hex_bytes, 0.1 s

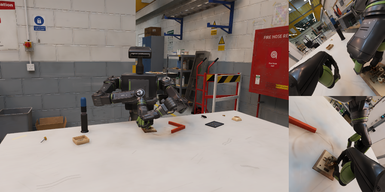R 10 449 1264, -6 99 -9, 27 -7 -96, 0, tips 18 38 106, 19 57 108, 7 44 66, -10 41 60, -21 40 54. L -8 421 1163, -29 95 9, 95 28 11, 0, tips 18 -43 106, 19 -52 107, 6 -45 62, -10 -43 56, -22 -42 51. Base. Camera 468, 0 19 98, 100 -1 0

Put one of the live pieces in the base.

7FB7FB805804812802FFF800800800800800800800800800800800800800800800800800800800800800FFF800800800800800800800800800800800800800800800800800800
